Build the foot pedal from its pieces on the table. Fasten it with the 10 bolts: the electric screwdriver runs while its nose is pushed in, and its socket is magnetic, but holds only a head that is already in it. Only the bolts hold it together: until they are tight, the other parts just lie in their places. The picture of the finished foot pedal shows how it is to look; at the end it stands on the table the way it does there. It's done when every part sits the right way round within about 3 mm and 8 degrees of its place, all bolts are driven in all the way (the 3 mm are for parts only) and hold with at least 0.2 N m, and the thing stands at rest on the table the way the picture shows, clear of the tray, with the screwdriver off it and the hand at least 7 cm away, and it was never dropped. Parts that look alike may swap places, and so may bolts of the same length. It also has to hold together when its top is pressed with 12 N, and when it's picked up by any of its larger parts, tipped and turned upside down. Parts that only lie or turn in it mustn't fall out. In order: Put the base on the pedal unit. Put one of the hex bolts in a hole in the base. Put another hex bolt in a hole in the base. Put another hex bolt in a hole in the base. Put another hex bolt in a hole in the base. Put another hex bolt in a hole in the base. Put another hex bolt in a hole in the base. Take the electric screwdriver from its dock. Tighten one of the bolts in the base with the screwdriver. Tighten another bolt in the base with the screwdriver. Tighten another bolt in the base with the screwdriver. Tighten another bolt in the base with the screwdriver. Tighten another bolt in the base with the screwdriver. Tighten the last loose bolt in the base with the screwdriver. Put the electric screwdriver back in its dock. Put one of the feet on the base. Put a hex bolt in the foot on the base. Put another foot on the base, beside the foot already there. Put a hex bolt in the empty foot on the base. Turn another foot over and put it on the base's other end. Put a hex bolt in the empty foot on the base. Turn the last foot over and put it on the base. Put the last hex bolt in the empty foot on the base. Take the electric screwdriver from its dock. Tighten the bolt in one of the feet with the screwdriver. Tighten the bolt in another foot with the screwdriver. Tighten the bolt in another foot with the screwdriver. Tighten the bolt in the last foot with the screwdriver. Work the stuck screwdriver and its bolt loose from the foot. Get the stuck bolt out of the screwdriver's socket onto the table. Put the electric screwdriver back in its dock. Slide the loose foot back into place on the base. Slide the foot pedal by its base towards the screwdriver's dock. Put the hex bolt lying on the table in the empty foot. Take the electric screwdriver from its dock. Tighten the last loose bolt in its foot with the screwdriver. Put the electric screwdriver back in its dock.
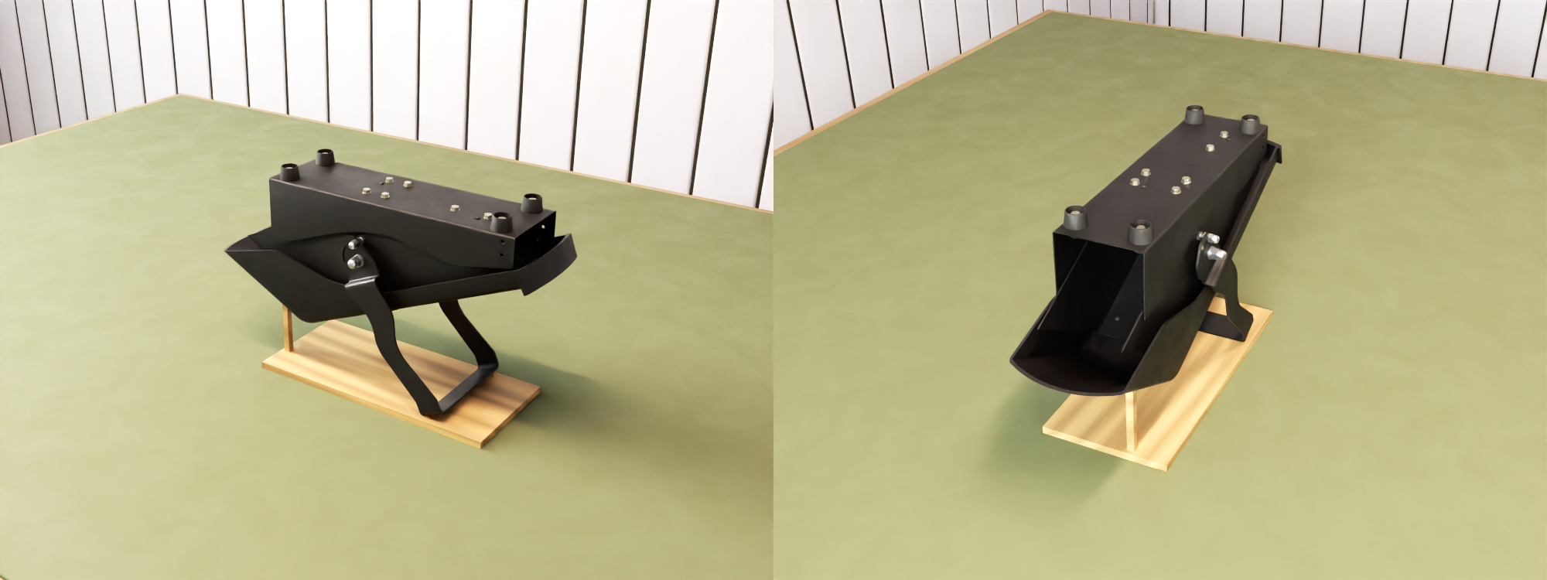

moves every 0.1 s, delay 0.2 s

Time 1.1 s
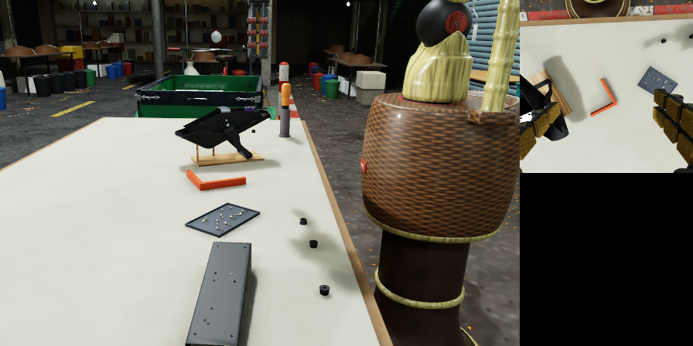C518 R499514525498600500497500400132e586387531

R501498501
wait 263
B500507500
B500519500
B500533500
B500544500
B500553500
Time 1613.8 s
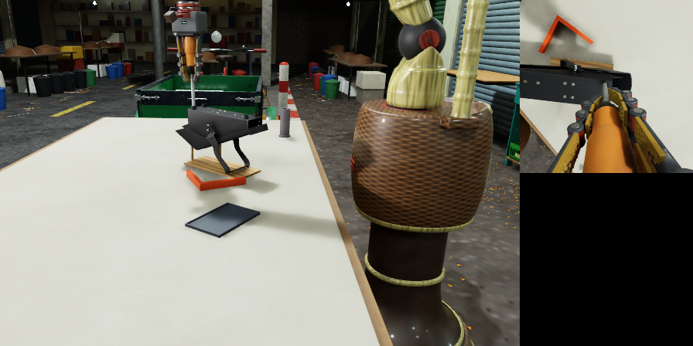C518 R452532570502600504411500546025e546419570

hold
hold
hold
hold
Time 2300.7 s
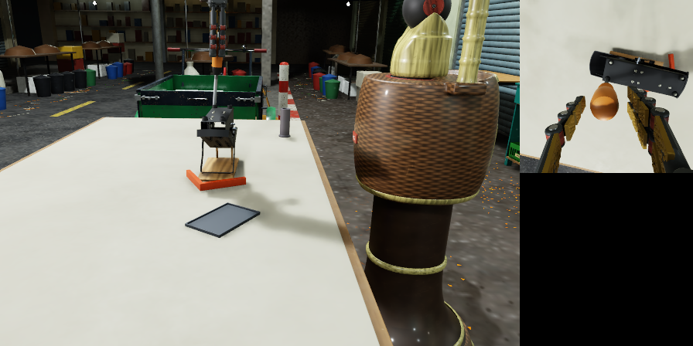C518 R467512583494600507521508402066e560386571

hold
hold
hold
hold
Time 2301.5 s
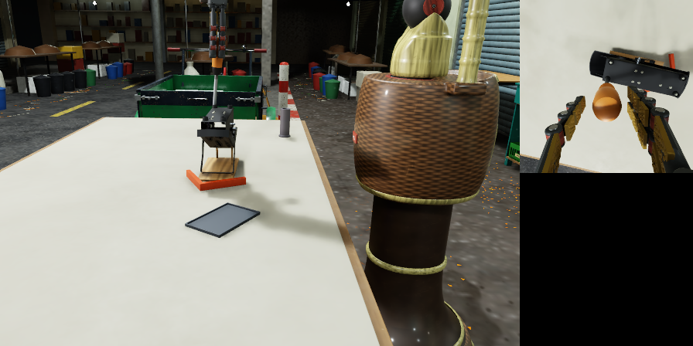C518 R467512583493600507521508402066e560386571

hold
hold
hold
hold
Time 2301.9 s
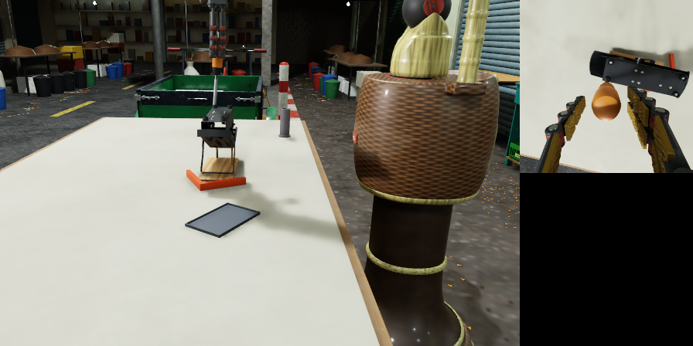C518 R467512583493600507521508402066e560386571

hold
hold
hold
hold
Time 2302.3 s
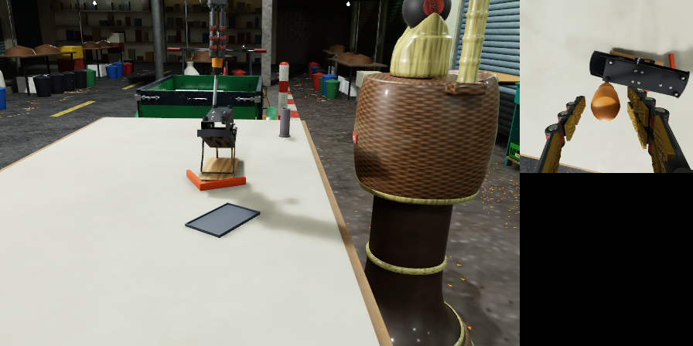C518 R467512583493600507521508402066e560386571

hold
hold
hold
hold
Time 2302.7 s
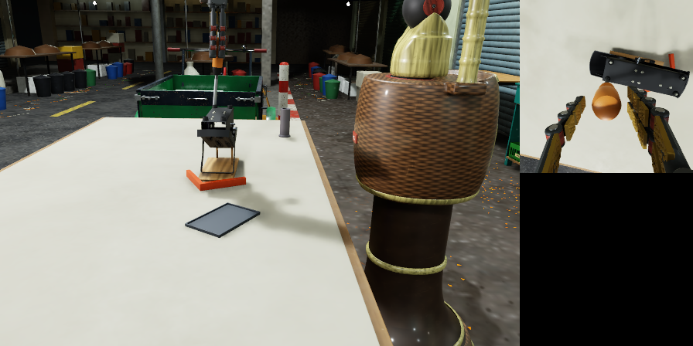C518 R467512583493600507521508402066e560386571

hold
hold
hold
hold
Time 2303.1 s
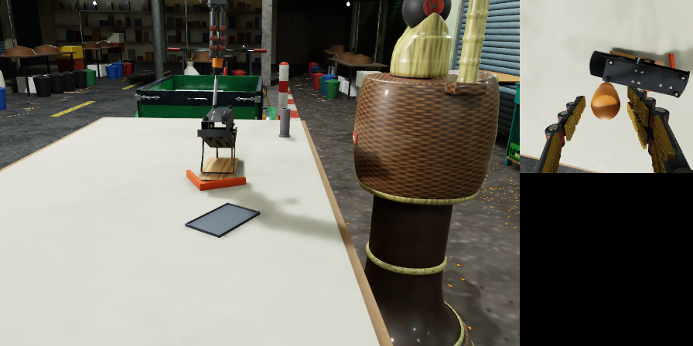C518 R467512583493600507521508402066e560386571

hold
hold
hold
hold
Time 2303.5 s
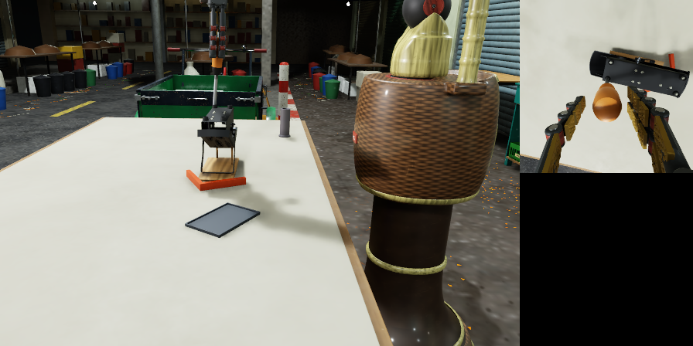C518 R467512583493600507521508402066e560386571

hold
hold
hold
hold
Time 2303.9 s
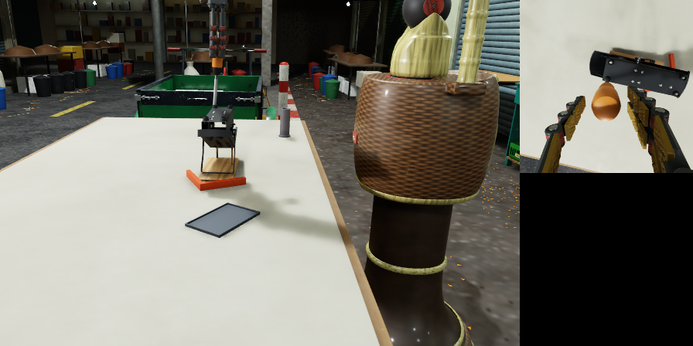C518 R467512583493600507521508402066e560386571

hold
hold
hold
hold
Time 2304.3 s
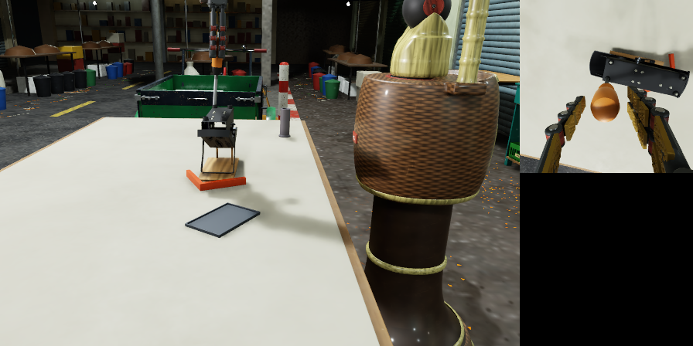C518 R467512583493600507521508402066e560386571

hold
hold
hold
hold
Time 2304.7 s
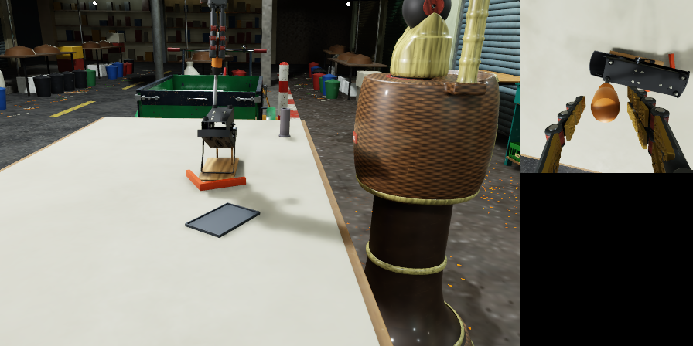C518 R467512583493600507521508402066e560386571

hold
hold
hold
hold
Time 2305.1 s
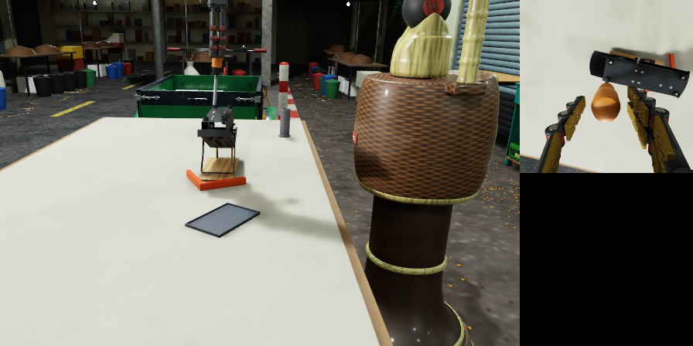C518 R467512583493600507521508402066e560386571

hold
hold
hold
hold
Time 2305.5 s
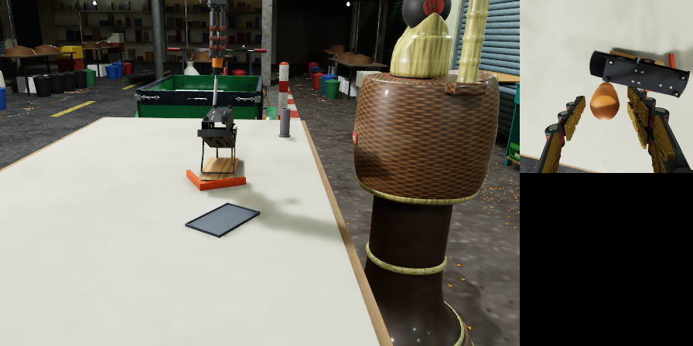C518 R467512583493600507521508402066e560386571

hold
hold
hold
hold
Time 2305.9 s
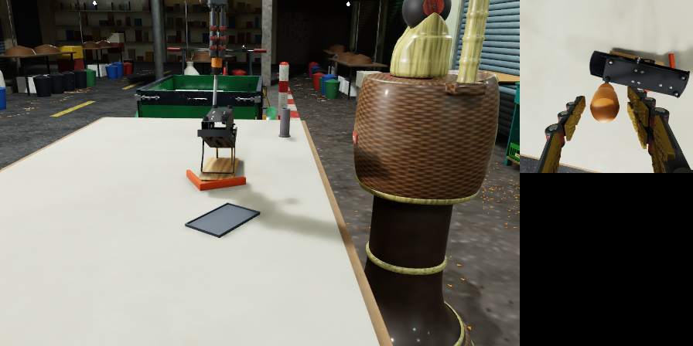C518 R467512583493600507521508402066e560386571

hold
hold
hold
hold
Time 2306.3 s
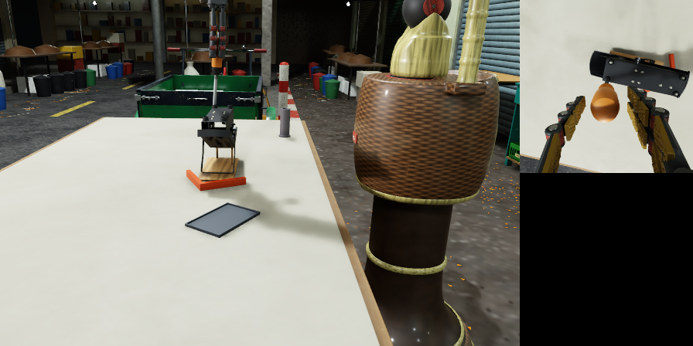C518 R467512583493600507521508402066e560386571

hold
hold
hold
hold
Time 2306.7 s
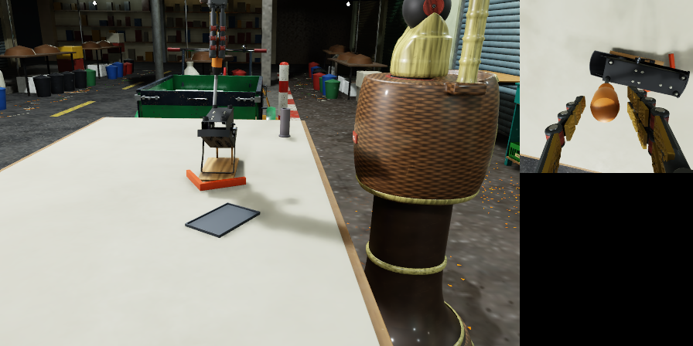C518 R467512583493600507521508402066e560386571

hold
hold
hold
hold
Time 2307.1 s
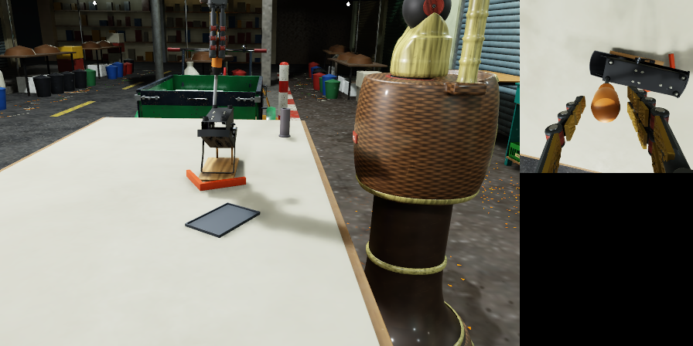C518 R467512583493600507521508402066e560386571

hold
hold
hold
hold
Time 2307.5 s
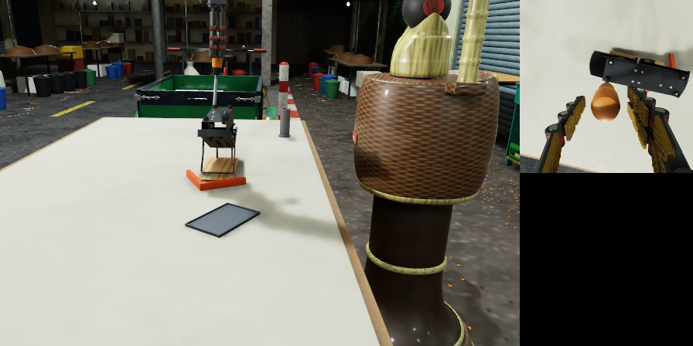C518 R467512583493600507521508402066e560386571

hold
hold
hold
hold
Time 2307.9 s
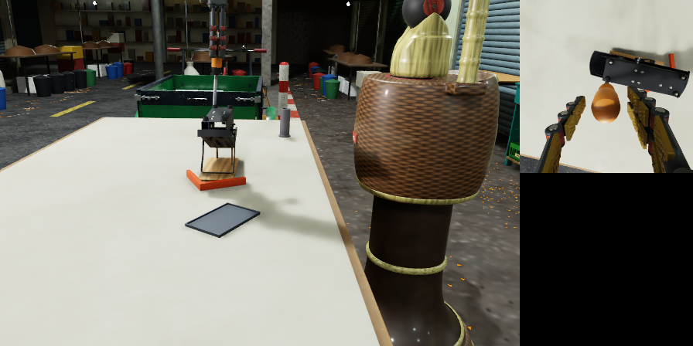C518 R467512583493600507521508402066e560386571

hold
hold
hold
hold
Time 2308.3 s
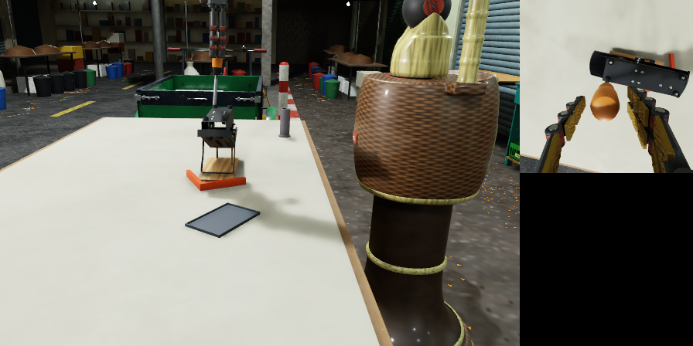C518 R467512583493600507521508402066e560386571

hold
hold
hold
hold
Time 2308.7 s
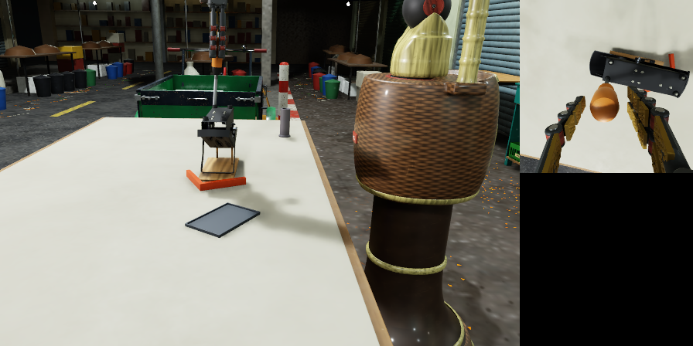C518 R467512583493600507521508402066e560386571

hold
hold
hold
hold
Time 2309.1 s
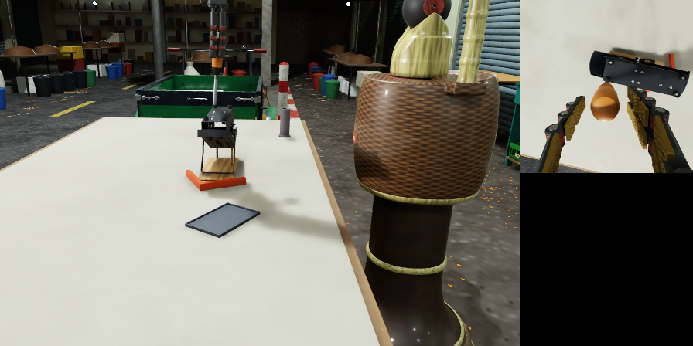C518 R467512583493600507521508402066e560386571

hold
hold
hold
hold
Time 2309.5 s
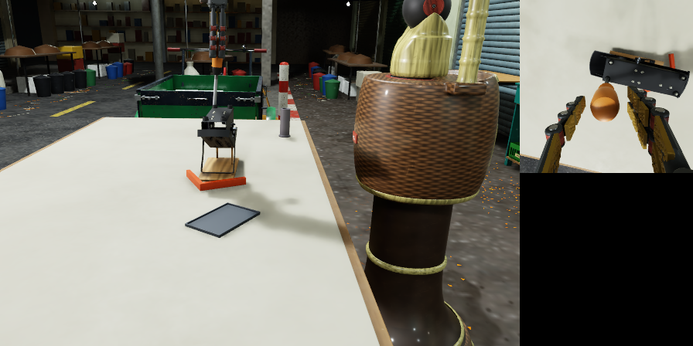C518 R467512583493600507521508402066e560386571

hold
hold
hold
hold
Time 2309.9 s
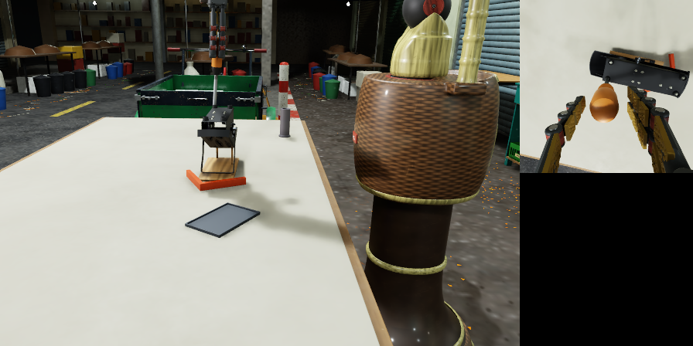C518 R467512583493600507521508402066e560386571

hold
hold
hold
hold
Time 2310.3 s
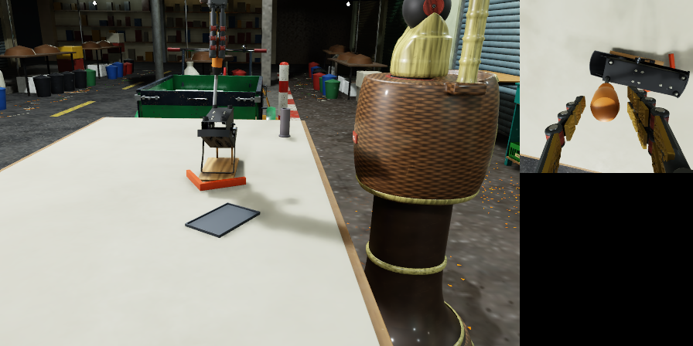C518 R467512583493600507521508402066e560386571

hold
hold
hold
hold
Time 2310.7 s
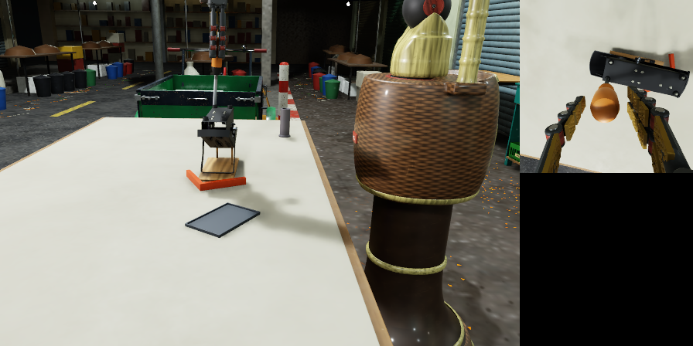C518 R467512583493600507521508402066e560386571

hold
hold
hold
hold
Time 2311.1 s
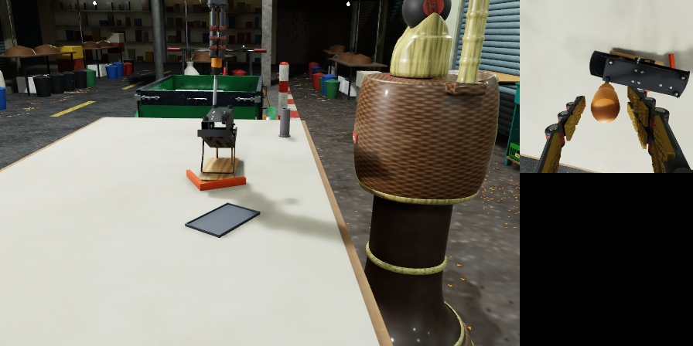C518 R467512583493600507521508402066e560386571

hold
hold
hold
R501498501500500500484
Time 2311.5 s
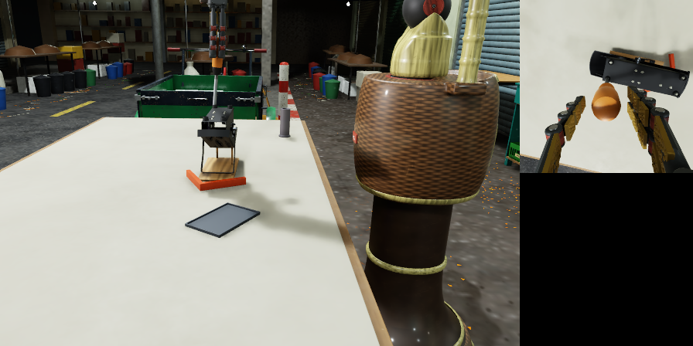C518 R467512583493600507521508402066e560386571

R502498501
R504498502499500501500
R505498502498500502500
R505498503498500503500
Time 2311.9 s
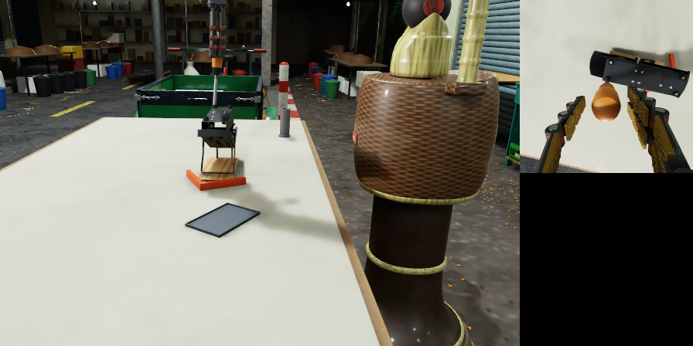C518 R467512583493600507521508402066e560386571

hold
R503498502499500502500
hold
hold
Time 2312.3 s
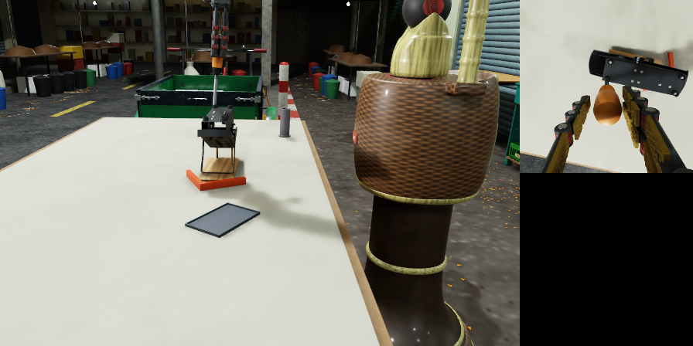C518 R468512584490599505520507402050e562385572

hold
R501498501500500500470
hold
hold
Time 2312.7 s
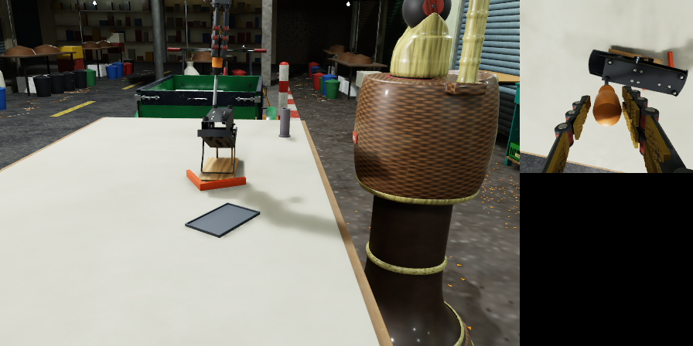C518 R469512584490599504520506402050e563385572

R502499501
hold
hold
hold
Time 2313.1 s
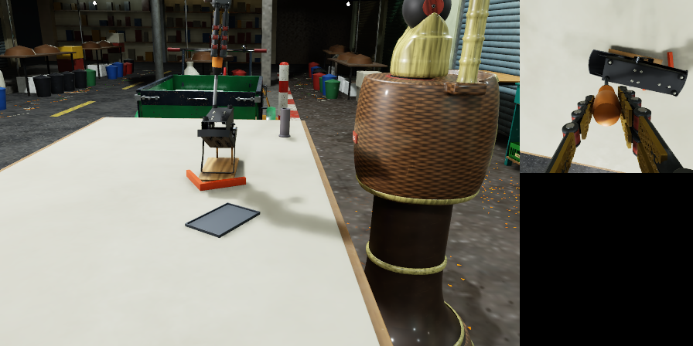C518 R469512584490599504520506402036e563385572

hold
hold
hold
R500499501
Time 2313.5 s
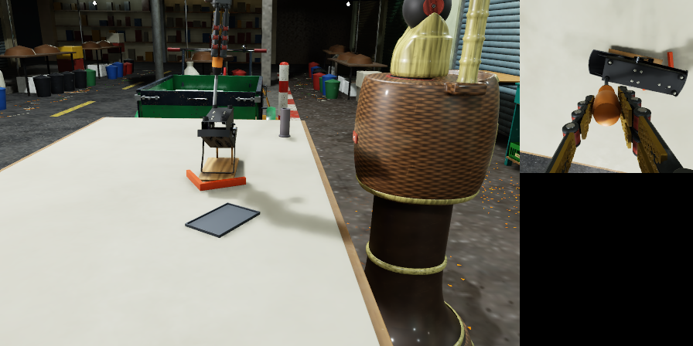C518 R469512584490599504520506402036e563385572

R500499499501500499500
R499499498503500499500
R499500497503500499500
R499500498503500498500
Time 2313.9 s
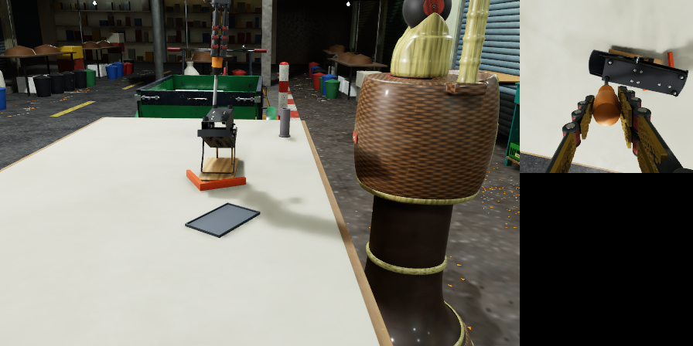C518 R468512583490599506520507402036e562385572

R498500498503500498500
R498501498503500498500
R499503500
R501505500
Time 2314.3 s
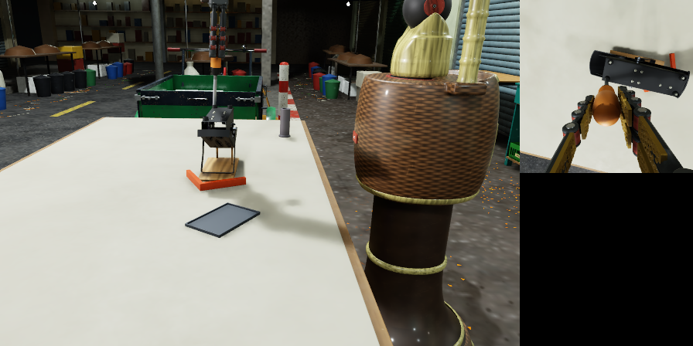C518 R467512582493599508521510403036e560386570

R501505501501500499500
R501506500
R501506501
R502508502
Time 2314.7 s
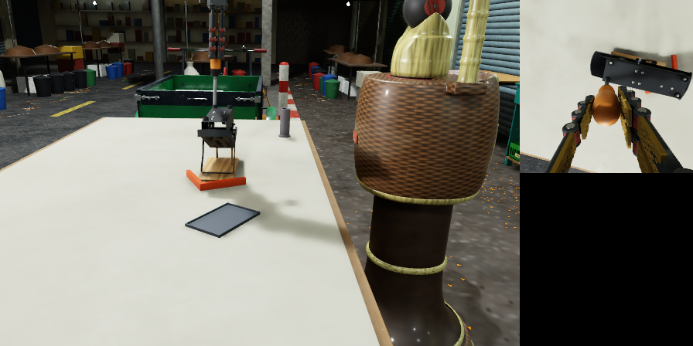C518 R467513582495599510522511403036e559387570

R504510502
R504511501
hold
hold
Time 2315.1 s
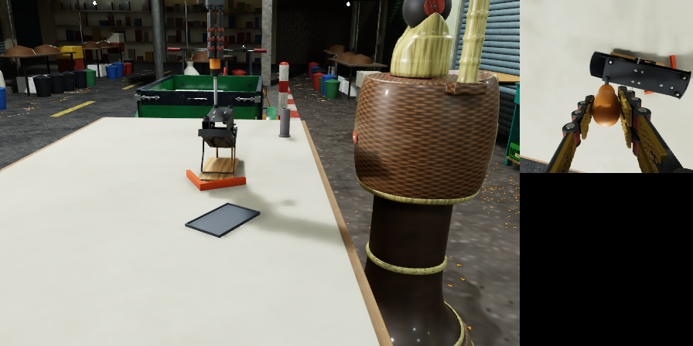C518 R466513582496599509521510403036e557388570

hold
hold
hold
hold
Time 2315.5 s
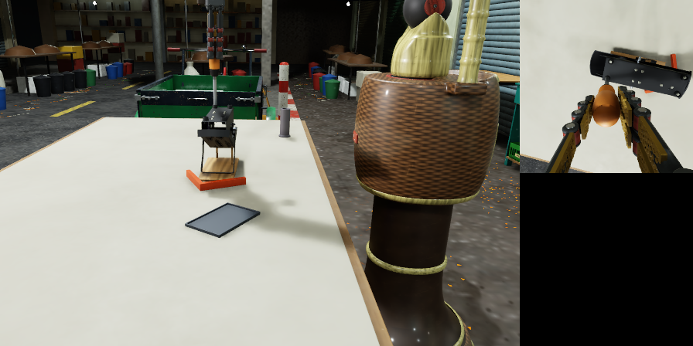C518 R466513582495599509521510403036e557388570

hold
hold
hold
R506509500
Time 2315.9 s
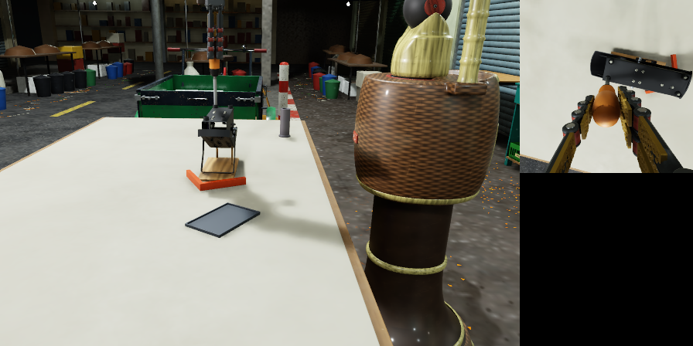C518 R466513582495599510521511403036e557388570

hold
hold
hold
hold
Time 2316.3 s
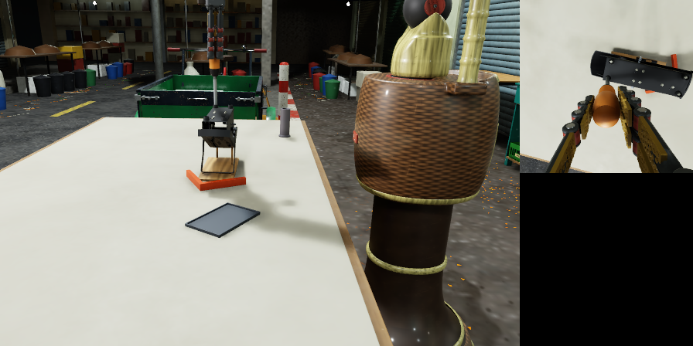C518 R466513582495599510521511403036e557388570

R505509500
hold
hold
hold
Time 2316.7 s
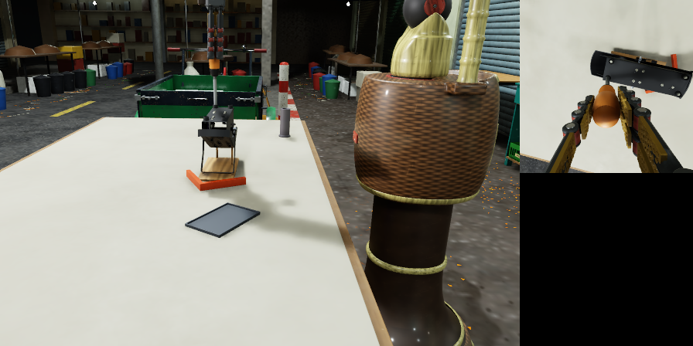C518 R466513582495599510521510403036e557388570

hold
hold
hold
hold
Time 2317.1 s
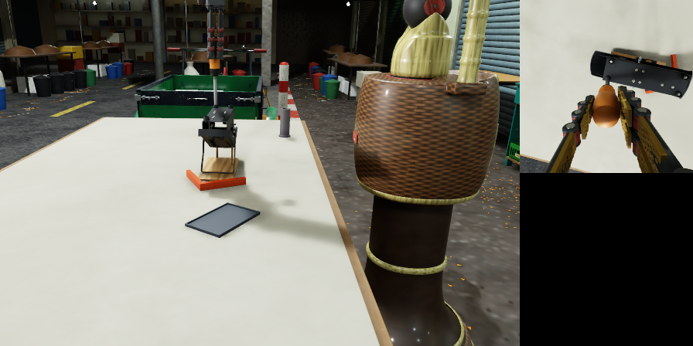C518 R466513582495599510521511403036e557388570

hold
hold
hold
hold
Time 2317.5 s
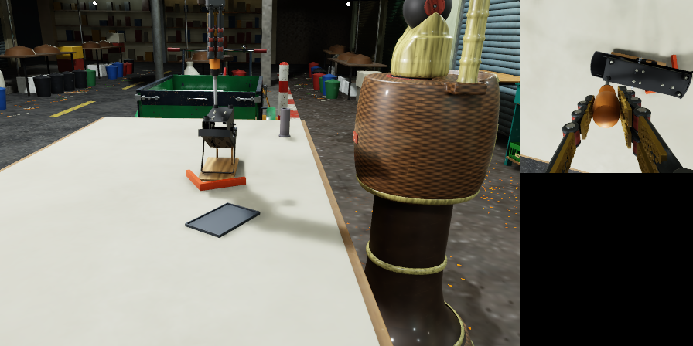C518 R466513582495599510521511403036e557388570

hold
hold
hold
hold
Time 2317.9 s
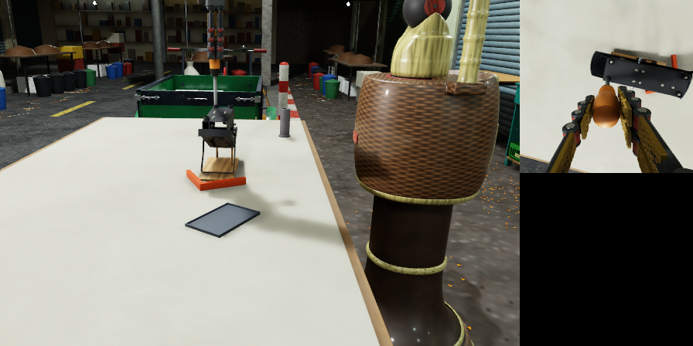C518 R466513582495599510521511403036e557388570

hold
hold
hold
hold
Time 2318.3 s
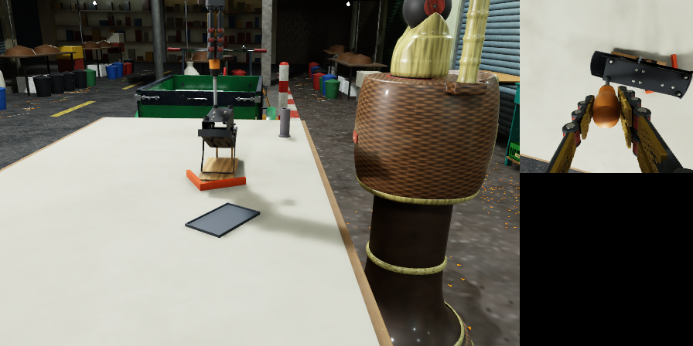C518 R466513582495599510521511403036e557388570

hold
hold
hold
hold
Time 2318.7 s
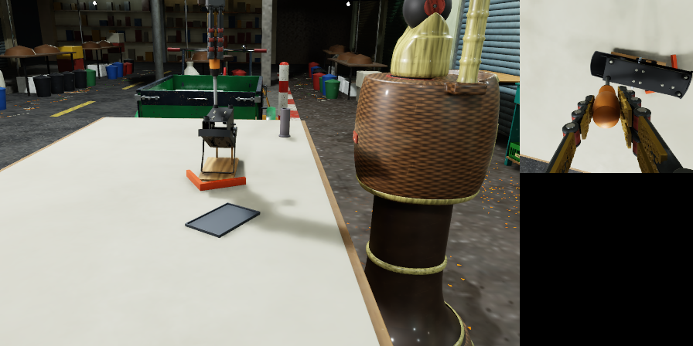C518 R466513582495599510521511403036e557388570

hold
hold
hold
hold
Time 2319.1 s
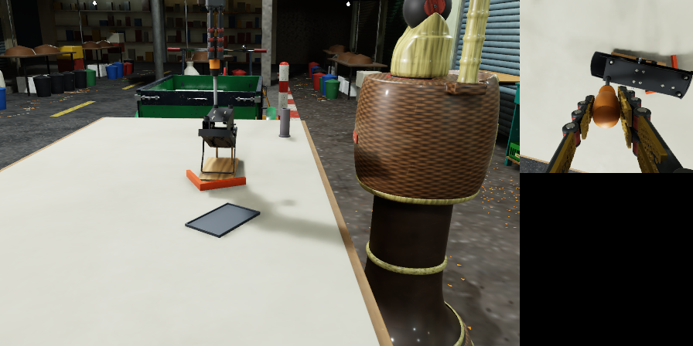C518 R466513582496599510521511403036e557388570

hold
hold
hold
hold
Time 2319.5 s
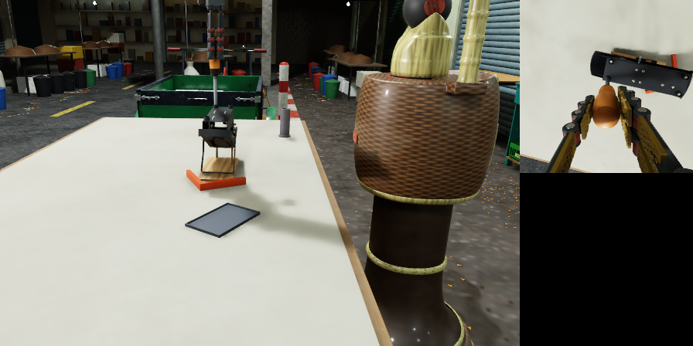C518 R466513582495599510521511403036e557388570

hold
hold
hold
hold
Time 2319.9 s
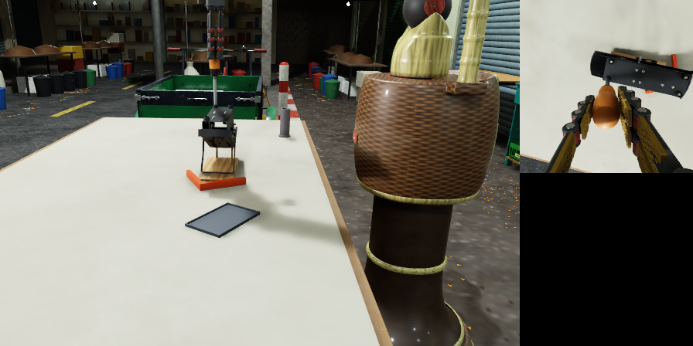C518 R466513582495599510521511403036e557388570

hold
hold
hold
hold
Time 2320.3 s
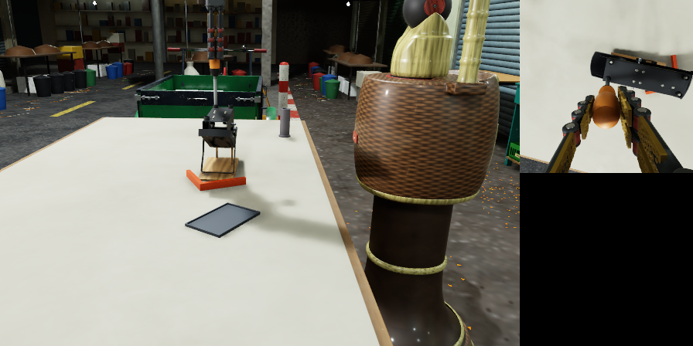C518 R466513582496599510521511403036e557388570

hold
hold
hold
hold
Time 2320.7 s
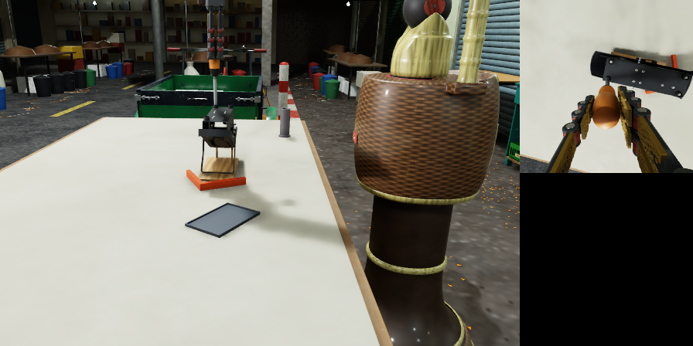C518 R466513582494599509521510403036e557388570

R504508500
hold
hold
hold
